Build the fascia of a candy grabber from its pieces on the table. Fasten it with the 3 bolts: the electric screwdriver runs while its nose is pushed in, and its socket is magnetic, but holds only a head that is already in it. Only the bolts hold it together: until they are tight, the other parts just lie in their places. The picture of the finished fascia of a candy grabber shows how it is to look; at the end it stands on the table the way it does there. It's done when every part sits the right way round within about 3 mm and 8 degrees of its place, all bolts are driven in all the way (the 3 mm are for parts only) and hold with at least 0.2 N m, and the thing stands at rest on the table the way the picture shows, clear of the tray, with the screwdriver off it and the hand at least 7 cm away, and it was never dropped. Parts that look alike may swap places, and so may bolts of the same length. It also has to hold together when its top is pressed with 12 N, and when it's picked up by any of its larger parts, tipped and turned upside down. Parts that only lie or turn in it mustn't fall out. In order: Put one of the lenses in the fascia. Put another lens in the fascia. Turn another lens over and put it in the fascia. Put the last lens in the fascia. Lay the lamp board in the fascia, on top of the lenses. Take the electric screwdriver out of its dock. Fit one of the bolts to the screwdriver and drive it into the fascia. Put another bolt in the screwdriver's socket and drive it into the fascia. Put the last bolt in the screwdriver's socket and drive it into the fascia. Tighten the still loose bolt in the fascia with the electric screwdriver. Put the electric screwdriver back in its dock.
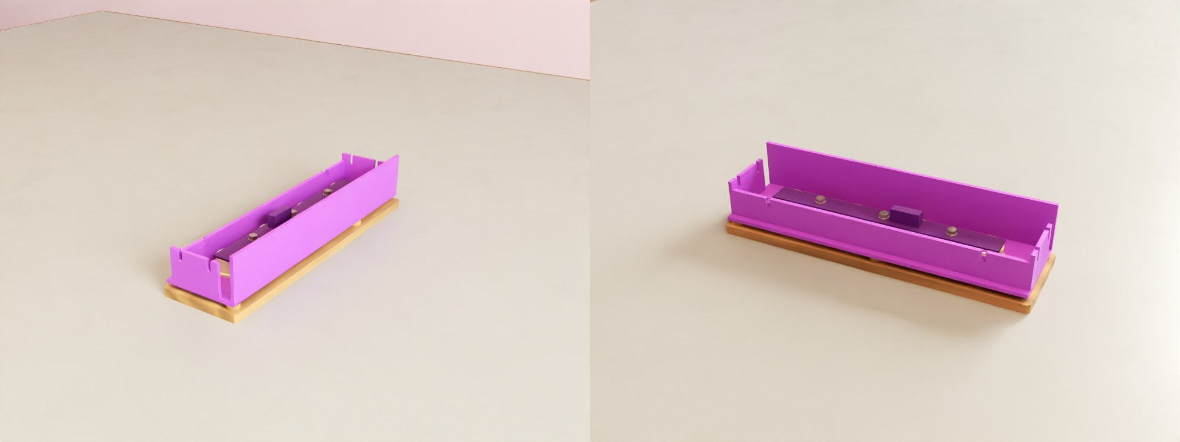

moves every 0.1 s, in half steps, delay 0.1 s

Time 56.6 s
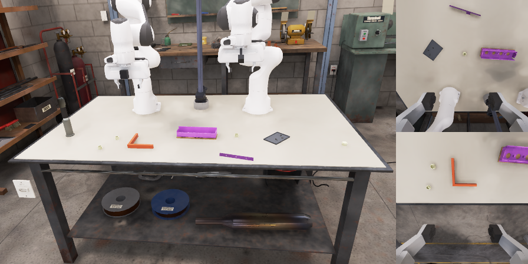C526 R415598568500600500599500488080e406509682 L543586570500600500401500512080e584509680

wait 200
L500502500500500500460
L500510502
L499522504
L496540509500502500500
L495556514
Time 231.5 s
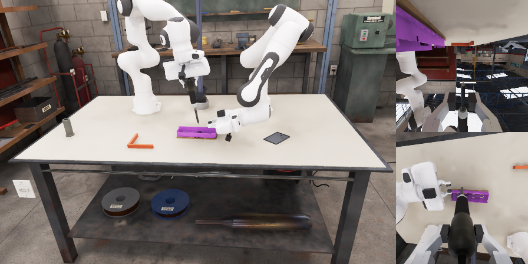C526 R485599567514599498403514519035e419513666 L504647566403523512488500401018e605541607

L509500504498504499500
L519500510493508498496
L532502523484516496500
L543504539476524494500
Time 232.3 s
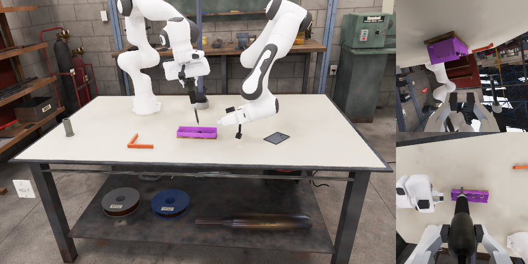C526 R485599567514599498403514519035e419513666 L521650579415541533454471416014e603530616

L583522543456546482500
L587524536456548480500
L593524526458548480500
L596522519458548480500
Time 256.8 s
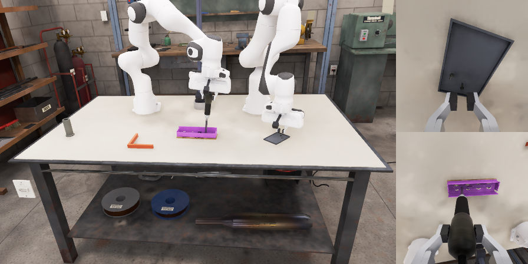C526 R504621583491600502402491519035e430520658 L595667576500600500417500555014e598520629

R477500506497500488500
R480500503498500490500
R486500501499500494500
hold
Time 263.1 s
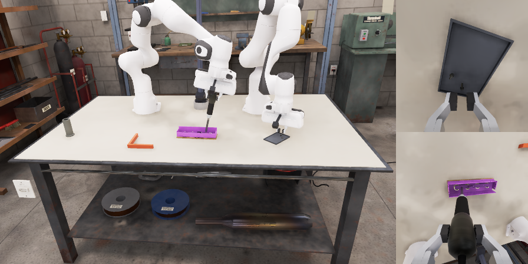C526 R510621582479598504404479519035e437525653 L595667576500600500417500555014e598520629

hold
hold
R500500500
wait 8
R498500500
hold
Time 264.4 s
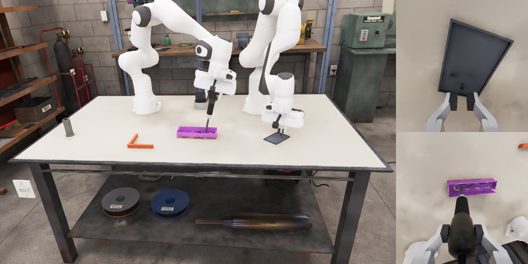C526 R510621582479598504404479519035e437525653 L595667576500600500417500555014e598520629

R498502500
R498502500
hold
R496504501
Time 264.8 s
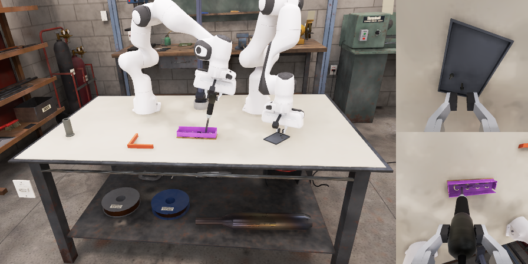C526 R510621582479598504404479519035e437525654 L595667576500600500417500555014e598520629

R499506502
hold
R500506502
hold
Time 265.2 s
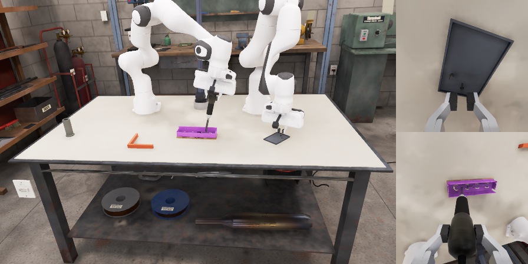C526 R510621582479598504404479519035e437525654 L595667576500600500417500555014e598520629

R500506500
R502504501
R500504502
hold
R498506500
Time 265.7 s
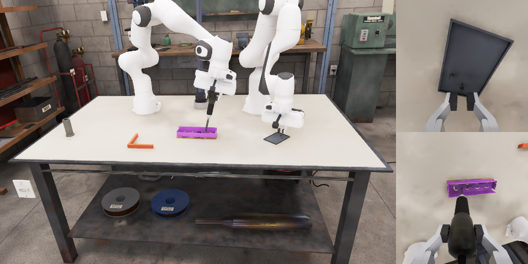C526 R510621582479598504404478519035e437525654 L595667576500600500417500555014e598520629

hold
hold
hold
hold
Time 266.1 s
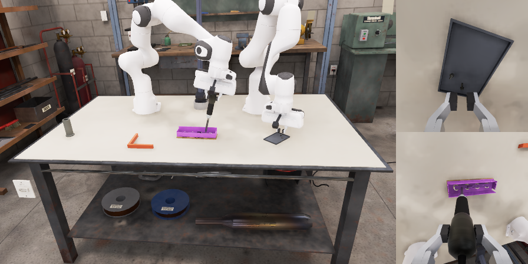C526 R510621582479598504404478519035e437525653 L595667576500600500417500555014e598520629

hold
hold
hold
hold
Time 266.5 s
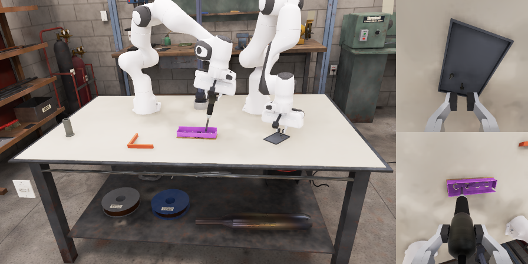C526 R510621582479598505404478519035e437525653 L595667576500600500417500555014e598520629

hold
hold
hold
hold
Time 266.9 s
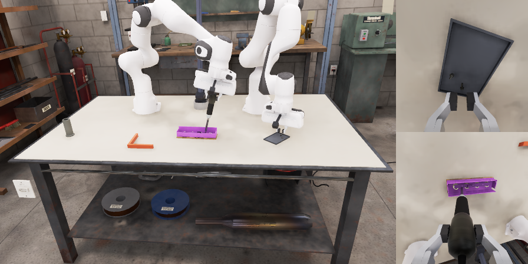C526 R510621582478597505404478519035e437525653 L595667576500600500417500555014e598520629

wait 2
R500502498
hold
R500500498
hold
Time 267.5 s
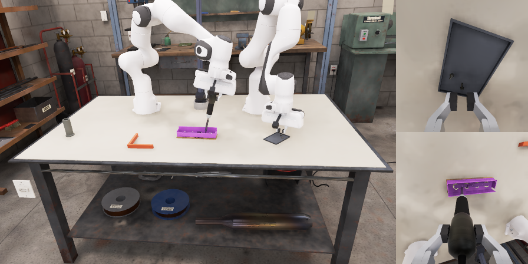C526 R510621582479598505404478519035e437525653 L595667576500600500417500555014e598520629

R498500499
hold
R498502500
R498504500
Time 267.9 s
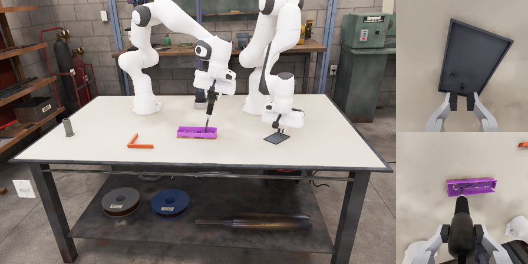C526 R510621582479598505404478519035e437525654 L595667576500600500417500555014e598520629

hold
hold
R500506500
R502506500
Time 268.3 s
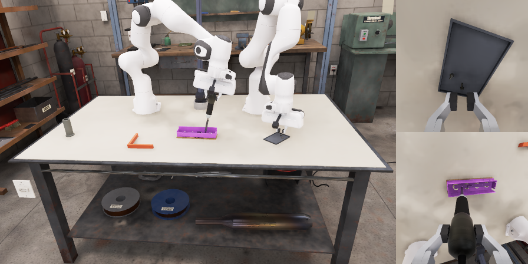C526 R509621582479598505404478519035e437525654 L595667576500600500417500555014e598520629

R504504499
hold
hold
R500506500
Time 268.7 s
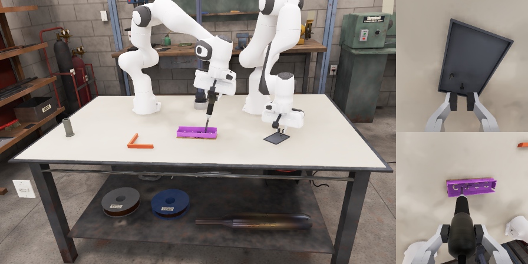C526 R510621582478597505404478519035e437525653 L595667576500600500417500555014e598520629

hold
R500504500
hold
hold
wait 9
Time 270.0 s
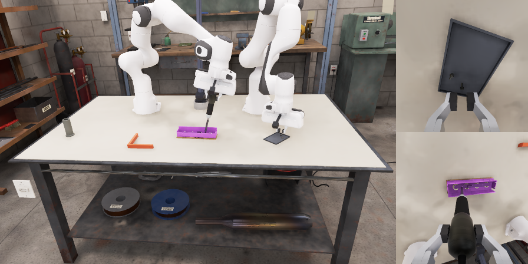C526 R510621582478597505404478519035e437525653 L595667576500600500417500555014e598520629

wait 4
R500502500
R500500500
R500500498
R499500496
hold
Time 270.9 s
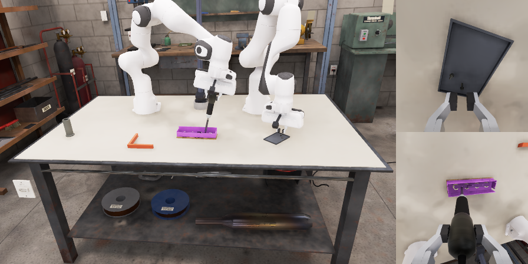C526 R510621582479598505404478519035e437525653 L595667576500600500417500555014e598520629

hold
R500502498
R500504500
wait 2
R502504500
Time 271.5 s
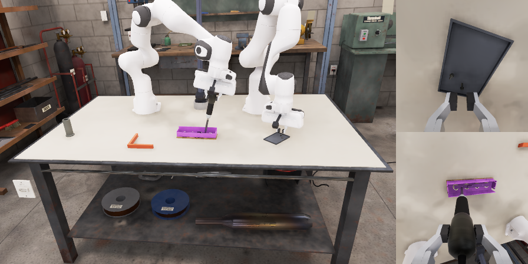C526 R510621582478598505404478519035e437525653 L595667576500600500417500555014e598520629

R504504499
hold
hold
hold
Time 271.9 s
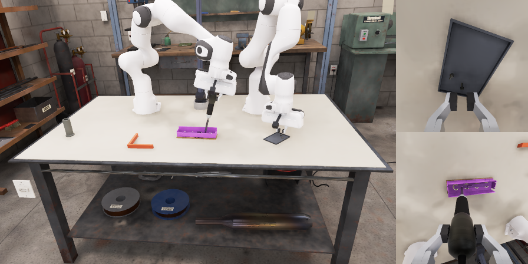C526 R510621582478597505404477519035e438526653 L595667576500600500417500555014e598520629

hold
hold
hold
hold
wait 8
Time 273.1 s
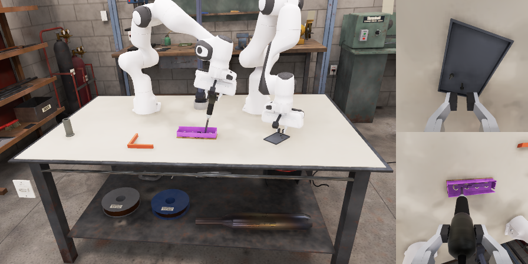C526 R510621582478597505404477519035e438526653 L595667576500600500417500555014e598520629

hold
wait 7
R500502500
R500500500
R500494498
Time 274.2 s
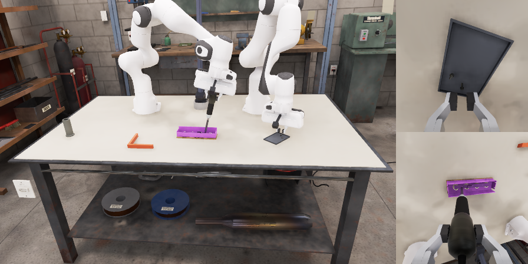C526 R510621582478597505404478519035e437525653 L595667576500600500417500555014e598520629

R502490500
R500484500
R500482502
R498484500
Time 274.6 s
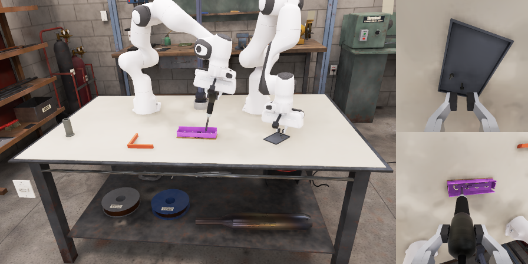C526 R510619582479598504404479519035e437525654 L595667576500600500417500555014e598520629

R499488502
R496492501
R498494500
R498496500
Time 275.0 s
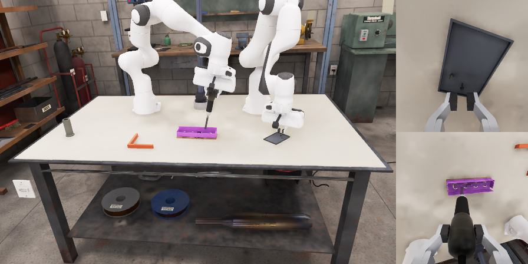C526 R509617582479598504404479519035e436524655 L595667576500600500417500555014e598520629

hold
hold
hold
hold
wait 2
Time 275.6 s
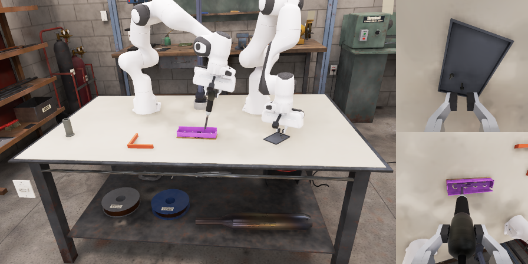C526 R509617582479598504404479519035e436524655 L595667576500600500417500555014e598520629

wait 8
R500502500
R500506498
R499510496
R499510496
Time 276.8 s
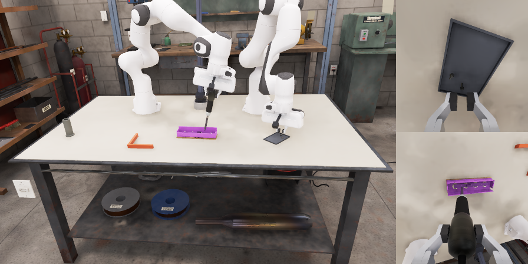C526 R509618582479598504404479519035e436524654 L595667576500600500417500555014e598520629

R500508498
R498506500
R500504500
R500502500
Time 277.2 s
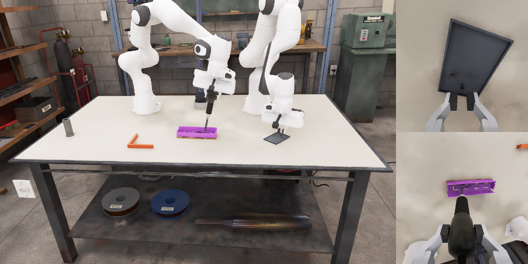C526 R509620582479598504404479519035e436525654 L595667576500600500417500555014e598520629

R500500500
R500500500
R502500500
hold
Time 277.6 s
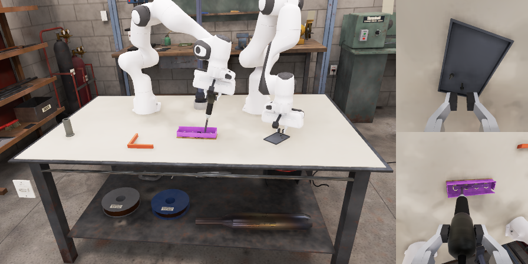C526 R509621581479598504404479519035e437525653 L595667576500600500417500555014e598520629

R504498499
R504498499
R504498501
hold
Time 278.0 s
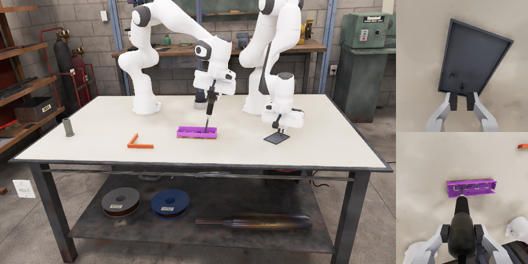C526 R510621581479598504404478519035e437525653 L595667576500600500417500555014e598520629

hold
R500498502
hold
R500500502
hold
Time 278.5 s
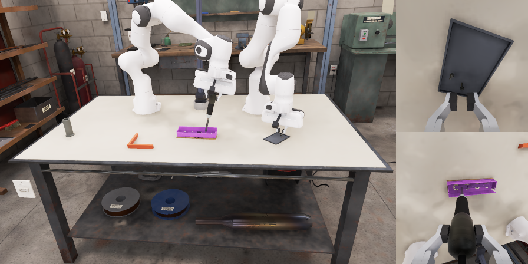C526 R510621582479598504404479519035e437525653 L595667576500600500417500555014e598520629

hold
hold
hold
hold
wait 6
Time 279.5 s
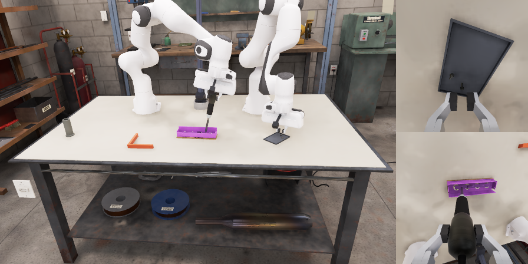C526 R510621582479598504404479519035e437525653 L595667576500600500417500555014e598520629

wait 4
R500498500
R500496500
R498492500
R498490499
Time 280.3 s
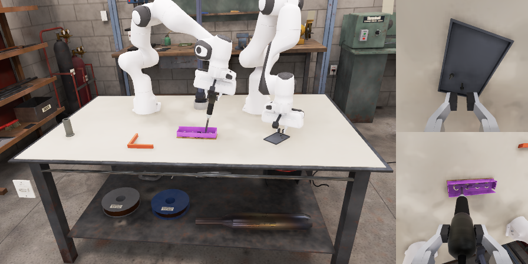C526 R510621582479598504404478519035e437525654 L595667576500600500417500555014e598520629

hold
R498498499
R495500497
hold
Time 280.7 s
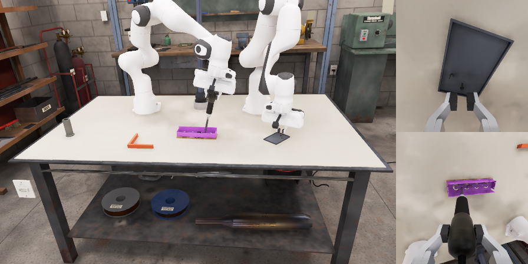C526 R509620582479598504404479519035e436525654 L595667576500600500417500555014e598520629

R498500499
hold
R500500500
R502500500
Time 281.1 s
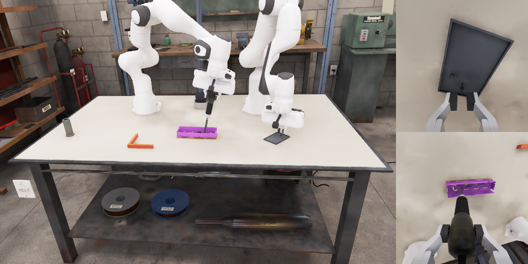C526 R509620581479598504404479519035e436525654 L595667576500600500417500555014e598520629

hold
R502500500
R504498499
hold
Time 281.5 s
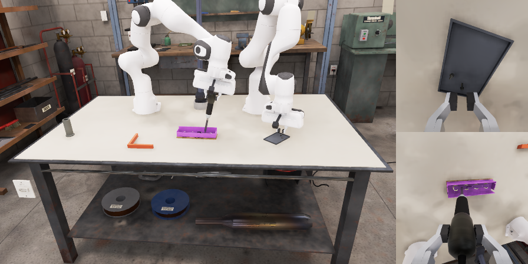C526 R509621581479598504404479519035e437525653 L595667576500600500417500555014e598520629

R504498499
hold
R500498502
R501498504
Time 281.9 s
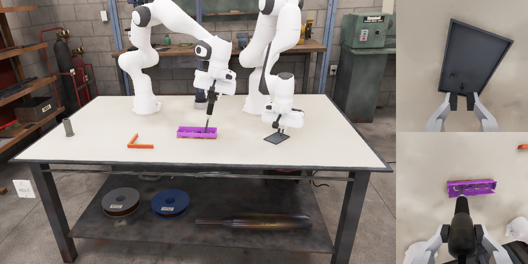C526 R510621581479598504404479519035e437525653 L595667576500600500417500555014e598520629

hold
R500498502
R500500502
hold
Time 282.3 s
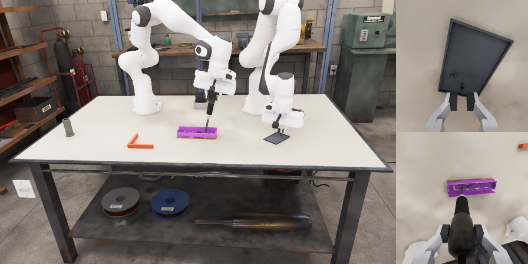C526 R510621582479598504404478519035e437525653 L595667576500600500417500555014e598520629

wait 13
R500498500
hold
R500494500
R500492500
R498494499
R497498497
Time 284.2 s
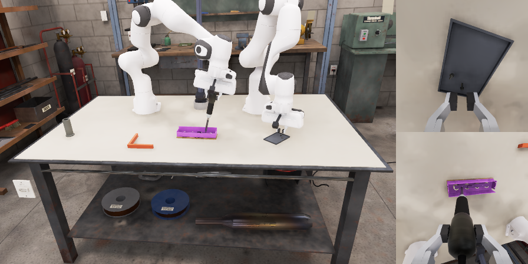C526 R510620582479598504404479519035e437525654 L595667576500600500417500555014e598520629

R495498497
R496498499
R496498499
R498500499
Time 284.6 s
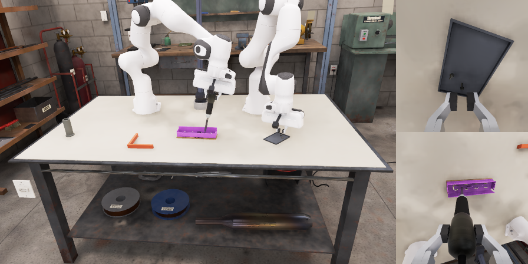C526 R509620581479598504404479519035e436525654 L595667576500600500417500555014e598520629

R500500498
R500502498
hold
R502500500
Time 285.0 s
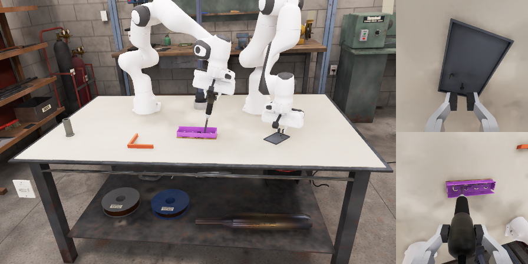C526 R509621581479598504404479519035e436525653 L595667576500600500417500555014e598520629

hold
R504498499
hold
R502498500
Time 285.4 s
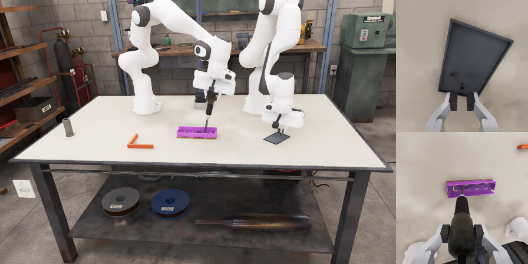C526 R509621581479598504404479519035e437525653 L595667576500600500417500555014e598520629

R502498501
hold
R502498501
R502498501
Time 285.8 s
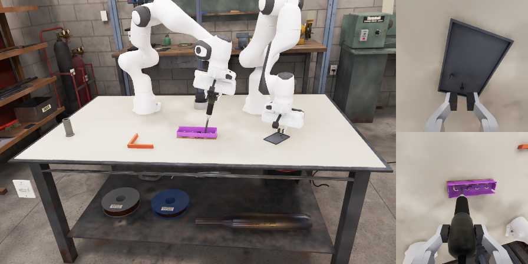C526 R510621581479598504404479519035e437525653 L595667576500600500417500555014e598520629

R501498504
R501498504
R501498504
hold
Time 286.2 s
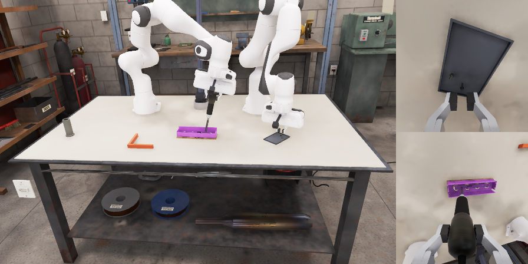C526 R510621582479598504404479519035e437525653 L595667576500600500417500555014e598520629

hold
hold
hold
hold
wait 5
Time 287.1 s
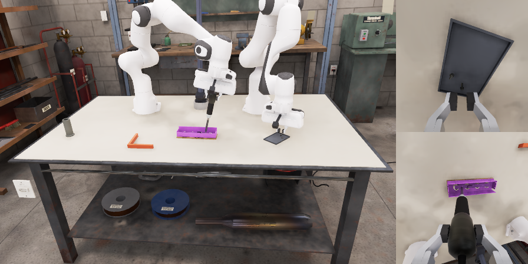C526 R510621582479598504404479519035e437525653 L595667576500600500417500555014e598520629

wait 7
R498500500
hold
R498502500498500500500
hold
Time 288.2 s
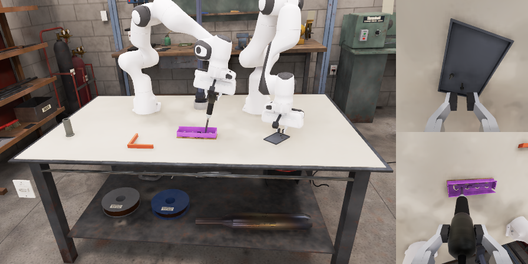C526 R510621582479598504404479519035e437525654 L595667576500600500417500555014e598520629

R500504500
R500506498
hold
R500504500
